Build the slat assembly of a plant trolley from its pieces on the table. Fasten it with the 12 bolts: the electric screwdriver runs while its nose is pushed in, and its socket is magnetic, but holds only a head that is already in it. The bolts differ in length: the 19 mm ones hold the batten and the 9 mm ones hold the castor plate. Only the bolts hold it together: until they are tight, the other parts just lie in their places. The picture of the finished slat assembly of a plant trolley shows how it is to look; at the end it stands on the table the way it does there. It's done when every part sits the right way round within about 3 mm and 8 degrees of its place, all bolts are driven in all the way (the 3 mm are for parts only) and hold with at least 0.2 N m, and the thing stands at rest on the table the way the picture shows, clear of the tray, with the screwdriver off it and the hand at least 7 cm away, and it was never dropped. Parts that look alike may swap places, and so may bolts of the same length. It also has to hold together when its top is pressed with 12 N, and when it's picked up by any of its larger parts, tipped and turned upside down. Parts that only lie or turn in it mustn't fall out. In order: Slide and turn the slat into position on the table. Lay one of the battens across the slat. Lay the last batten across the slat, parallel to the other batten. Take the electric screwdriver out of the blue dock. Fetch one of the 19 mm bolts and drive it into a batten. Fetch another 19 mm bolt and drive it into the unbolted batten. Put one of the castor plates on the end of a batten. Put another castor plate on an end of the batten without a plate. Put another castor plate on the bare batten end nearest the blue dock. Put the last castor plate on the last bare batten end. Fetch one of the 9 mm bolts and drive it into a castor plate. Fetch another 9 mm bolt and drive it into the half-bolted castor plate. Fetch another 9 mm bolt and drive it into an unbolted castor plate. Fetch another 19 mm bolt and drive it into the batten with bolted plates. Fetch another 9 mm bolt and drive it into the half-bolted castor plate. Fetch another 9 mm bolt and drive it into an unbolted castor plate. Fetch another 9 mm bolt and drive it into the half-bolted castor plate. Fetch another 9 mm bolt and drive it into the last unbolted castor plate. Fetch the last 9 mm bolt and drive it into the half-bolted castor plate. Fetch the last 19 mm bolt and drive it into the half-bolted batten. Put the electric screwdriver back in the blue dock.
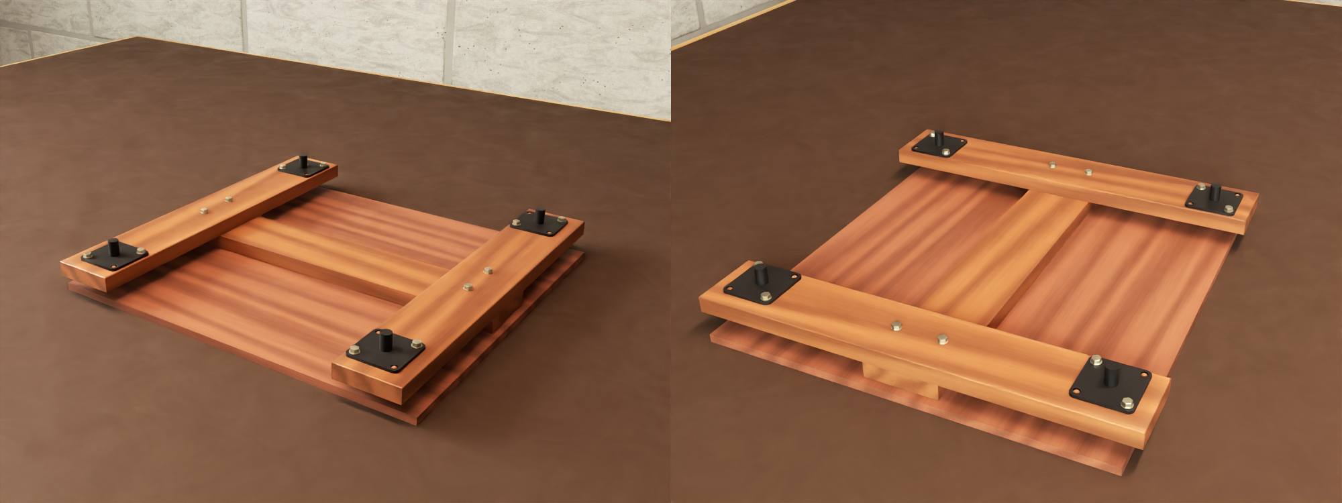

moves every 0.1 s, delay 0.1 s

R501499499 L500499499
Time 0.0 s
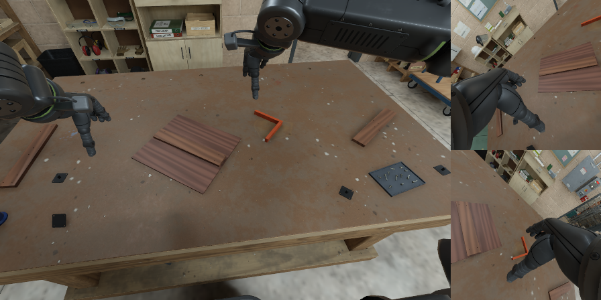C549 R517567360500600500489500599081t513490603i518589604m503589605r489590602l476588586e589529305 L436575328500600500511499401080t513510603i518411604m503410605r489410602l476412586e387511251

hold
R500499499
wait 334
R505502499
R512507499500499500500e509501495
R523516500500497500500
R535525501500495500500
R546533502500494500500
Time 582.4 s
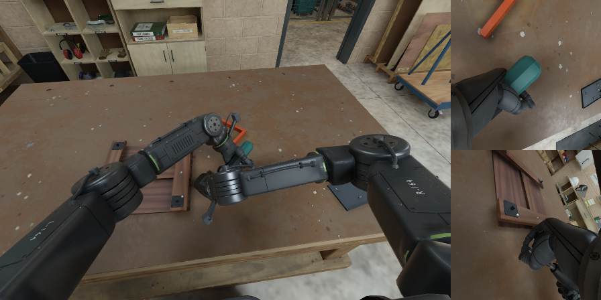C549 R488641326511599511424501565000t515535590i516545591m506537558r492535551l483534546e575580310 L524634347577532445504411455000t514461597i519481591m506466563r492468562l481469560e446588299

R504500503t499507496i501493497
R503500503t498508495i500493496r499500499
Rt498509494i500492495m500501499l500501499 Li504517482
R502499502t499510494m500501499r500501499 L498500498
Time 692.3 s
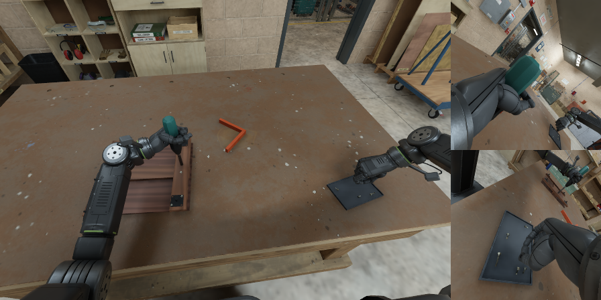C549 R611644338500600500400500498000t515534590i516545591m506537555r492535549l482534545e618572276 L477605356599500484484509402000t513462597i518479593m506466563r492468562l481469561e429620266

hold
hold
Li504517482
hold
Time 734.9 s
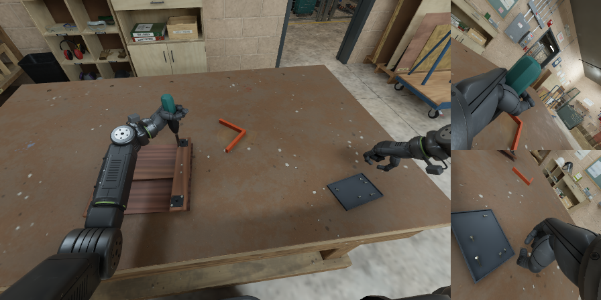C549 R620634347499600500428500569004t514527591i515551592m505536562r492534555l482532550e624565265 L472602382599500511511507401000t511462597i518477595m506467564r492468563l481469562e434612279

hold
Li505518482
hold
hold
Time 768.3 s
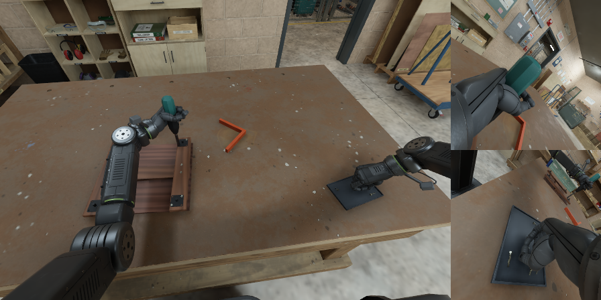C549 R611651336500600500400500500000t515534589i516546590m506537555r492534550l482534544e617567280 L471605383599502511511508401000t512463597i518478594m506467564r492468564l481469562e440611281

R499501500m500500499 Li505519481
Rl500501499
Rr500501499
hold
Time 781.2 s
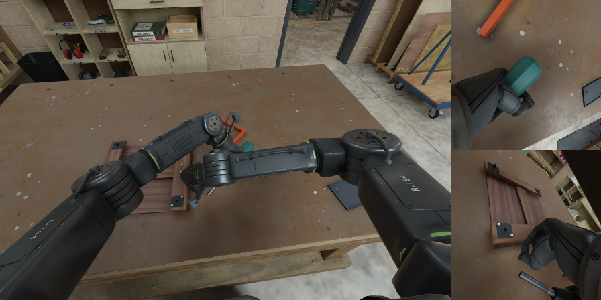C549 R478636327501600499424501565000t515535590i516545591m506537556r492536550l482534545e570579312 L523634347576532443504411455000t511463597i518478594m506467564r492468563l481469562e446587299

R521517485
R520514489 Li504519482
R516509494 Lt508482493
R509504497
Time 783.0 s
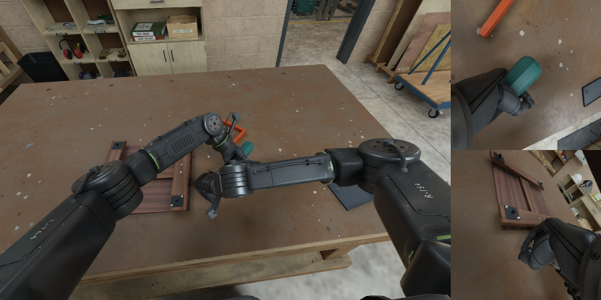C549 R487641324502600500424501565000t516535590i516544591m506537554r491536548l482534543e578581308 L523634347576532443504411455000t512463597i518477595m506467564r492468563l481469562e446587299

R502498502509500492500
R502498503507500494500l500500499 Li504518483
R503498503
R503498504
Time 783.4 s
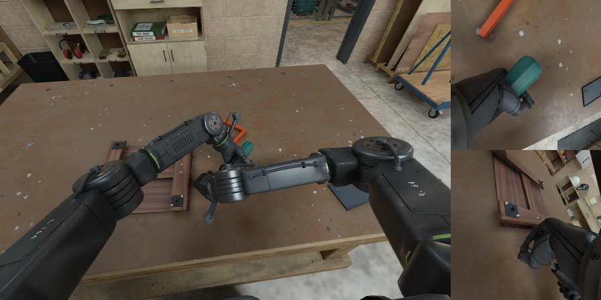C549 R487640325509599509424501565000t517535590i516544591m506538553r491536547l482535543e576581309 L523634347576532443503411455000t512463597i518478594m506467564r492468563l481469562e447587299

R503497504 Li505519481
R504498504t499509494i502492495
Rt498507496i501494497l500500501
R503500502t498505497i501496498m500500502r500500501 Li504518482
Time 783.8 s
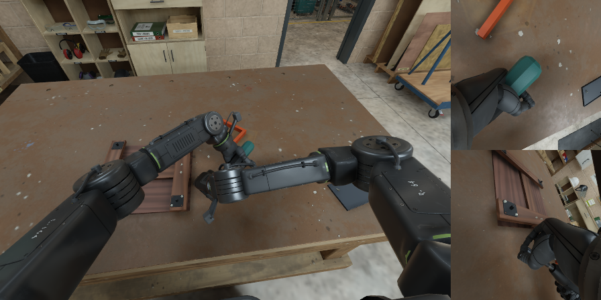C549 R488640326511599510424501565000t517535590i516545591m506538553r491536547l482535542e576581309 L524634347576532443503411455000t512463597i518477595m506467564r492468563l481469562e447586299

Ri501495497r500499502l501500502
Rt498506497i501494496m500499502 L498500498i504518483
Rt499506496
Rt499507496i501493496
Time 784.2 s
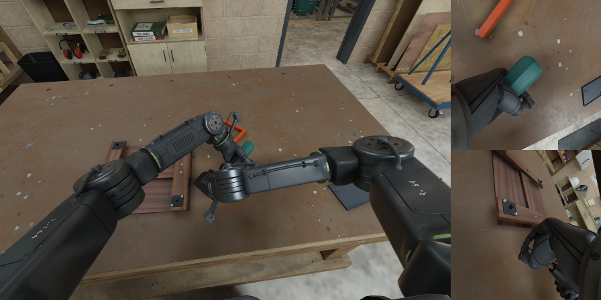C549 R488640326511599510424501565000t516535590i516545591m506537555r492535549l482535544e576581309 L524634347575532443503411455000t512463597i518478594m506467564r492468563l481469562e447586299

Li504519481
hold
Rt500508495i502492495
Rt500509495
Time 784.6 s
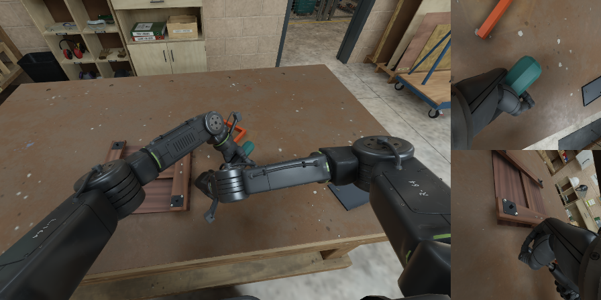C549 R488640326511599510424501565000t516535590i516545591m506537555r492535549l482535544e576581309 L524634347575532443503411455000t512463597i518477595m506467564r492468563l481469562e447586299

Rm500501499r500501499 Li504518482
Ri502491495l500500499
Li504518483
Ri502491494
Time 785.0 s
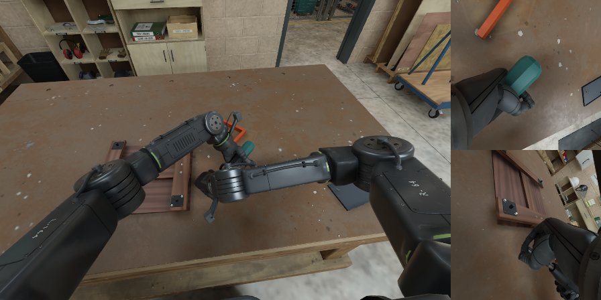C549 R488640326511599510424501565000t516535590i516545591m506537554r492536549l482535544e576581309 L524634347575532442503411455000t512463597i518478594m506467564r492468563l481469562e447586299

R500500500
R498500498 Li505519481
R497500496498501502500t500504498i501496498e500498500 L497499498
R497500495493501506500t500499500i500500501
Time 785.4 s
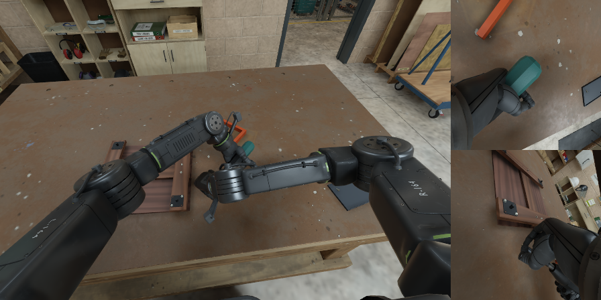C549 R488640326511599510424502565000t516535590i516545591m506538554r492536548l482535544e576581309 L524634347575532443503411455000t512463597i518477595m506467564r492468563l481469562e447586299

R497500494490500509500i500501500
R496499493490500508500t500498500i499502500 Li504518482
R497493494493500506500t500497500i499503500
R498483496t500496500i499504500 Li504518483
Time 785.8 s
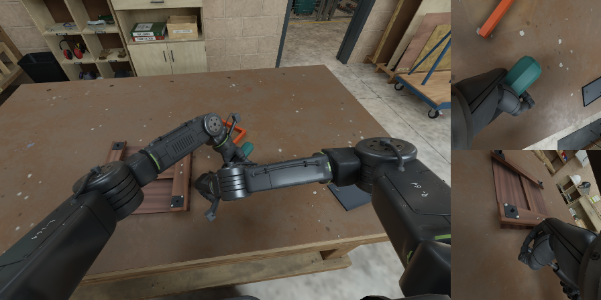C549 R487641324504600502424502565000t516534590i516546592m506538554r492536548l482535544e577581308 L523635347576532443504411455000t512463597i518478594m506467564r492468563l481469562e446587299

R512480500t499495500i499505500m500500502r500500501l500499501
R531482504m500500505r500497503l500498505
R550488508i500502500r500498504 L495496500502499501500i505519480
R562494510m499500505r500499503l500500503e555480476 L487493504504497500500
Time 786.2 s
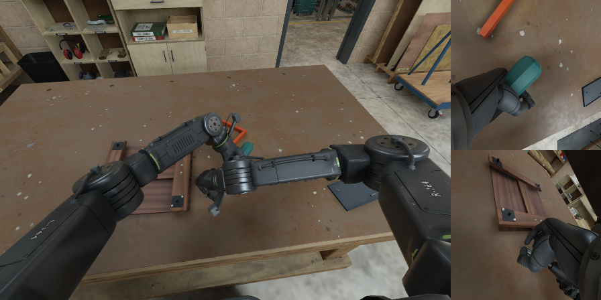C549 R490636324501600499424501565003t515529590i515551592m506538556r492535549l482534545e582579307 L523635347576532443504411455000t511463597i518477595m506467564r492468563l481469562e447587299

R567496512500501500500m499499504r500500502l500500501 L474488509508495499500i504519481
R569497512m500500502r500500502l500500501 L460482515512493498500i503517484
R569497511500501500500m500500501 L449477519515491497500
R569498510m500500501r500500502l500500501 L442474521517489497500i504518482e442495488
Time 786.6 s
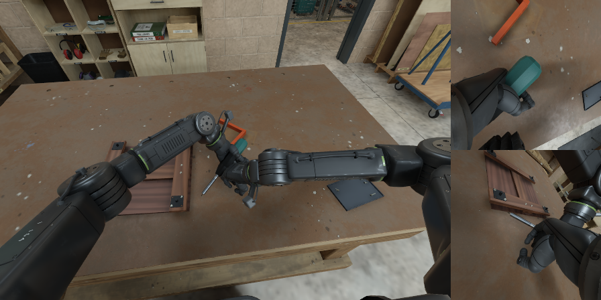C549 R510635328501600499425501566004t515528590i515551592m505537561r492534553l482533548e599572299 L517632350579535449505414449000t512463597i518478594m506467564r492468563l481469562e438587298

R569499510500501500500r500500502l501500501 L439472521518489497500i505519481
R570500512 L437472521518488497500
R570500512 L437472520519488496500i504518482
R570499512500501500500 L436474518519488496500
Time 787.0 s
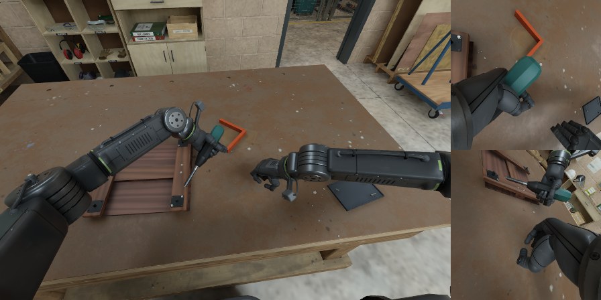C549 R532634331500600499425501566004t515528590i515551592m505537562r492534555l482533549e613566285 L499624358585540466509425435000t512463597i518478594m506467564r492468563l481469562e420586294

R569498511 L436474516519488496500e455496474
R570498511 L436474514519488496500
R570498512501501500500 L436473512519488496500i504518483
R571499512 L435474511519488496500
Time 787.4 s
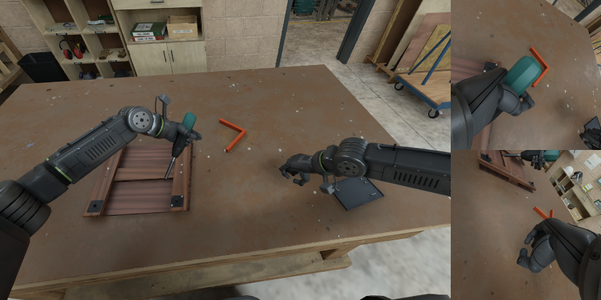C549 R554634335500600499425501567004t515528590i515551592m505537562r492534555l483533550e621561273 L480616365591540486515439422000t512463597i518478594m506467564r492468563l481469562e405585286

R571499512 L434475510520488496500
R570500512500501499500 L434478509520488496500i505519481e471498469
R570500512 L433479507520487496500
R571500512501501500500 L433481505520487497500
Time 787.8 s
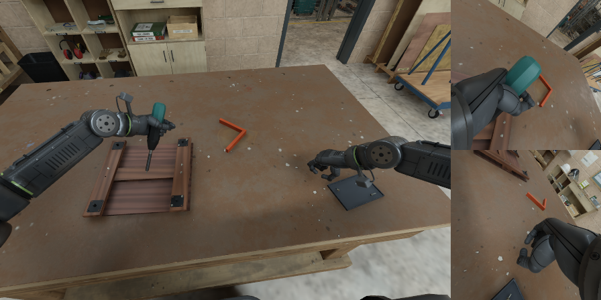C549 R576634339500600499426500567004t515528590i515551592m505537562r492534555l483533550e625559264 L459608370593536506523456413000t511463597i518477595m506467564r492468563l481469562e394584276

R571499512501501500500 L431482504520486497500
R571499512 L431483503520486496500i504518482
R568498511 L430485502521486496500
R564498510501501500500e496501512 L431486502521487496500i504518483
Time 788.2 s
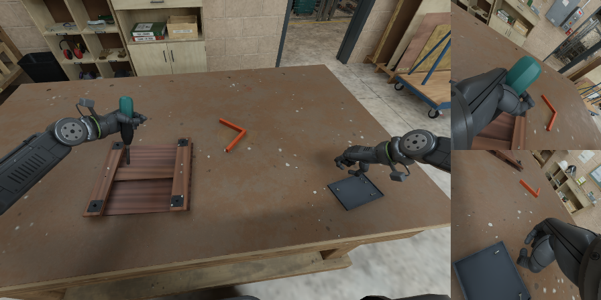C549 R599634343500600499427500568004t515528590i515551592m505537562r492534555l483533550e626559262 L438602373592528527534474410000t512463597i518478594m506467564r492468563l481469562e387585266

R554498509 L431488500521487496500
R541499507 L432490498521486496500
R527500504 L434494496520486496500i505519480
L438497496519487496500
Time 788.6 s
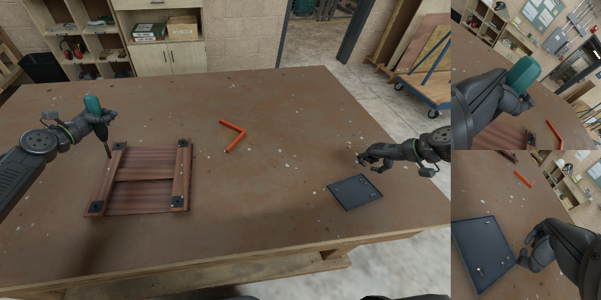C549 R617635346499600500427499569004t515528590i515551592m505537562r492534555l483533550e624560266 L417599375588516544546493411000t511463597i518477595m506467564r492468563l481469562e387593259

L448499496516489496500t508483493i505519481
L461500496513492497500i504517484
L476500497508494497500e511515504
Re500500502 Li504518482
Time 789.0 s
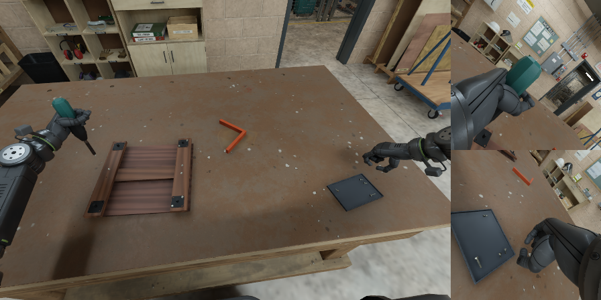C549 R620635347499600500427499569004t515528590i515551592m505537562r492534555l483533550e624561267 L399597374582503557557507418000t512463597i518478594m506467564r492468563l481469562e394602257

R500499499
L500498498501500500500
hold
Li504518483
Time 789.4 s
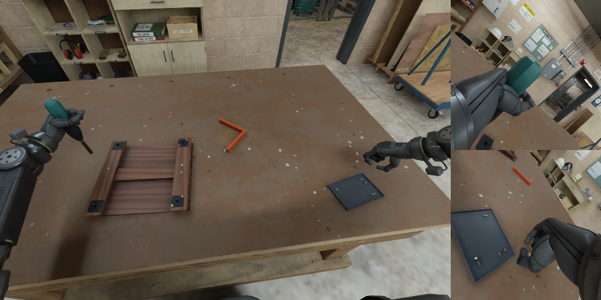C549 R620634347500600500427500569004t515528590i515551592m505537562r492534555l483533550e624560267 L395597374580499559559509420000t512463597i518478594m506467564r492468563l481469562e396604258

L500499499
L500499499499500500500t508482493
Li505519481
L500498499
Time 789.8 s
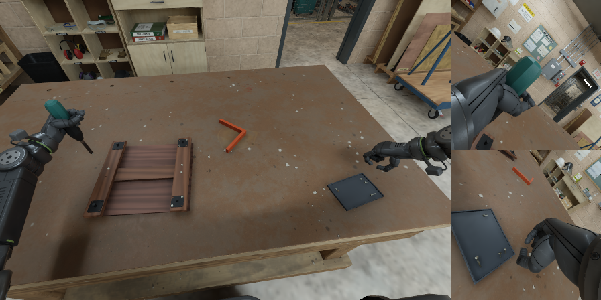C549 R620635347500600500427500569004t515528590i515551592m505537562r492534555l483533550e624560267 L396597374581499559559509420000t511463597i518477595m506467564r492468563l481469562e396604258

hold
Lt508482492i504518482
hold
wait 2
Li504517483
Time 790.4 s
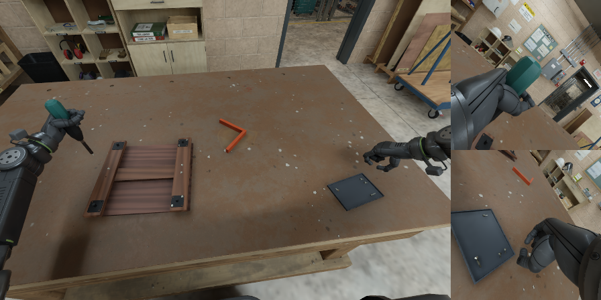C549 R620635347500600500427500569004t515528590i515551592m505537562r492534555l483533550e624560267 L396597374581499559559509420000t512463597i518478594m506467564r492468563l481469562e396604258

hold
hold
Li504517484
hold
hold
Li504518482
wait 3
Li504517483
Li504517484
hold
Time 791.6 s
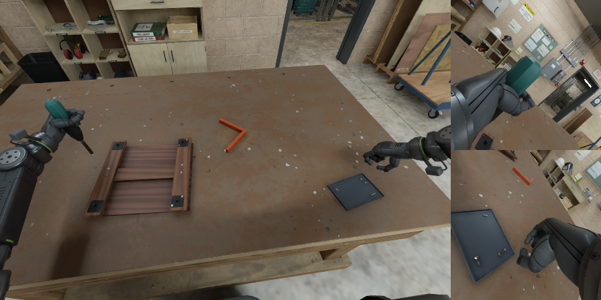C549 R620635347500600500427500569004t515528590i515551592m505537562r492534555l483533550e624560267 L396597374581499559559509420000t512463597i518478594m506467564r492468563l481469562e396604258

hold
Li504518482
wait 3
Li504517484
L503499501
L508499507
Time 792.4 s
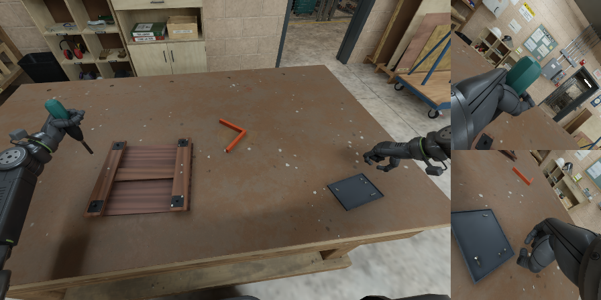C549 R620635347500600500427500569004t515528590i515551592m505537562r492534555l483533550e624560267 L396597374581499559559509420000t512463597i518478594m506467564r492468563l481469562e396604258

L517500516i504518482
L527500527
L535501534499500501500
L539501538i504517483
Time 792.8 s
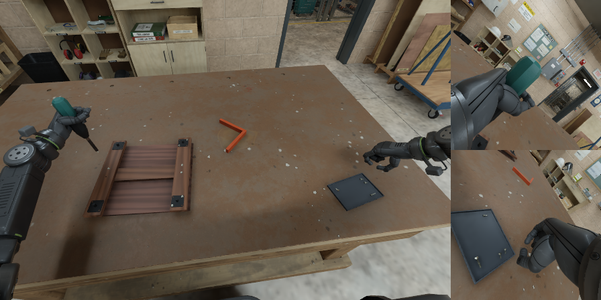C549 R620634347500600500427500569004t515528590i515551592m505537562r492534555l483533550e624560267 L400597379581498559559509420000t512463597i518478594m506467564r492468563l481469562e399604262

L537501535
L530502528i504517484
L521504518
L511507509
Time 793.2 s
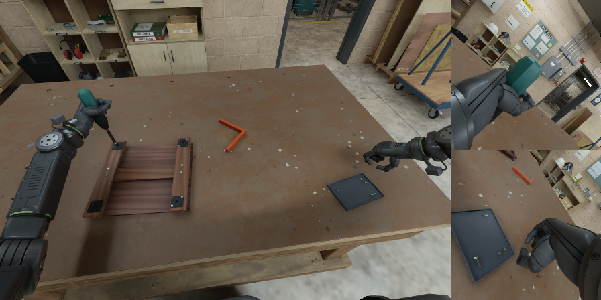C549 R620635347500600500427500569004t515528590i515551592m505537562r492534555l483533550e624560267 L411598390581499559558508419000t512463597i518478594m506467564r492468563l481469562e406603272

L505507503i504518482
hold
hold
Li504517483
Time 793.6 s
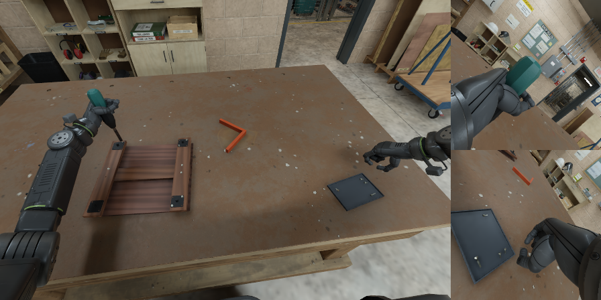C549 R620635347500600500427500569004t515528590i515551592m505537562r492534555l483533550e624560267 L414601392581499559559508420000t512463597i518478594m506467564r492468563l481469562e409604274

Li504517484
hold
hold
L499499498500500501500i504518482
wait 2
Li504517484
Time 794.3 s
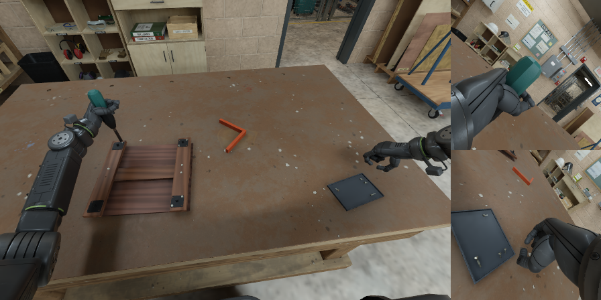C549 R620635347500600500427500569004t515528590i515551592m505537562r492534555l483533550e624560267 L414601392581499559559509420000t512463597i518478594m506467564r492468563l481469562e409604274

hold
L500498499
Li504518482
hold
hold
Li504517484
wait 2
L499501498i504518482
L499504498
L499507498
L499509499i504517484
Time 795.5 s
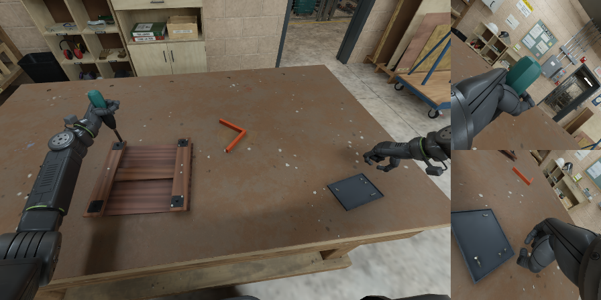C549 R620635347500600500427500569004t515528590i515551592m505537562r492534555l483533550e624560267 L414602392581499559559509420000t512463597i518478594m506467564r492468563l481469562e410604274

L500510499
L500508500
L500506500i504518482
L499505500
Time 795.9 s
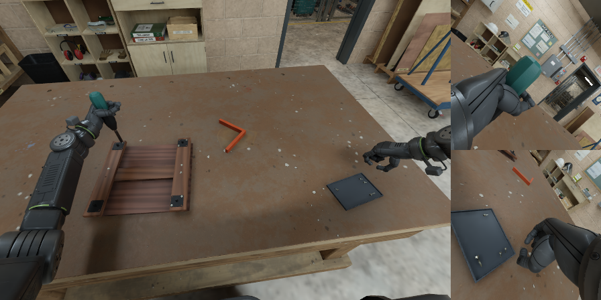C549 R620635347499600500427499569004t515528590i515551592m505537562r492534555l483533550e623560268 L414603393581500559559509420000t512463597i518477595m506467564r492468564l481469562e410604276

Lt504482493i504518483
Li504517484
L499501498
L499502498t506482492i505519481
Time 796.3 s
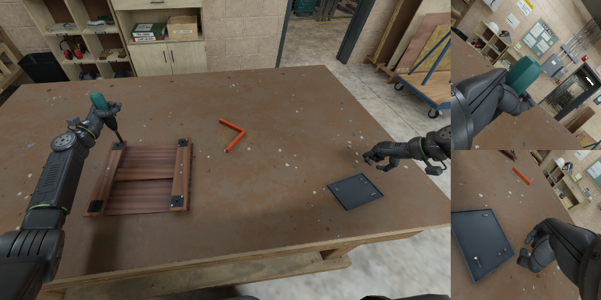C549 R620635347500600500427500569004t515528590i515551592m505537562r492534555l483533550e624560267 L414604393581500559559508420000t511463597i518477595m506467564r492468564l481469562e410604275

hold
L498503498i505519482
hold
L499503498
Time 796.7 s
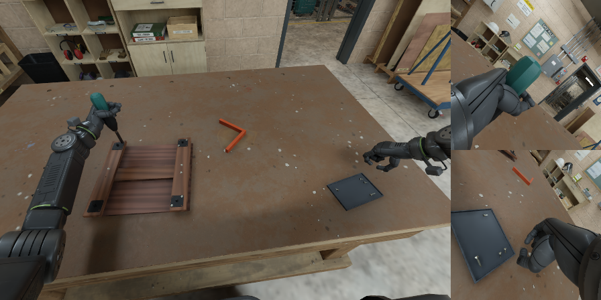C549 R620635347499600500427499569004t515528590i515551592m505537562r492534555l483533550e624560267 L414604393580500559559508420000t511462596i518477595m506467564r492468564l481469562e411604276

L500503497t506483493i505519481
hold
hold
L499503498i504518483
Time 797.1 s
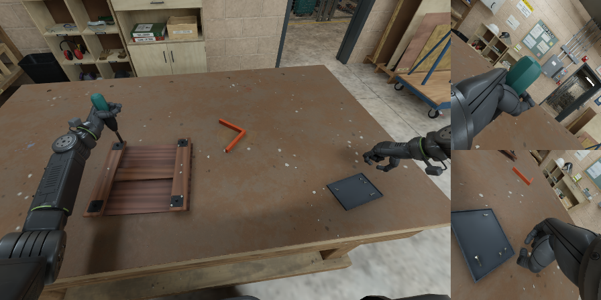C549 R620635347499600500427499569004t515528590i515551592m505537562r492534555l483533550e623560267 L414604393580501560560510420000t511463596i518478594m506466564r492468564l481469563e411605275

L500504499i504517484
L500504500
Li505519481
L499504500
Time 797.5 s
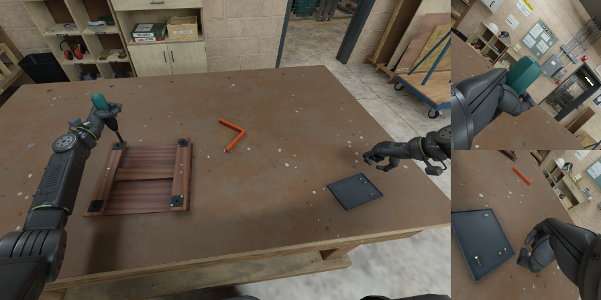C549 R620635347499600500427499569004t515528590i515551592m505537562r492534555l483533550e623560268 L414604393581501559559509420000t511463596i518477595m506467564r492468564l481469563e411605276

L498504500i505518482
Li504518483
L497503499
L497504499
